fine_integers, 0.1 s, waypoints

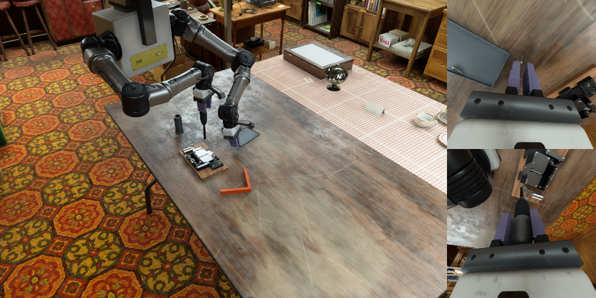R 421 18 263, -2 0 -100, 24 -97 0, 32. L 501 132 37, 20 7 -98, 32 -95 0, 10. Base. Camera 1413 -909 1083, -54 57 -62, 74 68 -2
42100,1826,26261,31166,3781,-309,3224,50117,13163,3742,-30501,-4947,-3186,1000,0,0,0

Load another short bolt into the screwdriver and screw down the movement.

42140,1833,26324,31119,3769,-138,0,52493,13975,2810,-30495,-5016,-3257,1000,43,-19,6
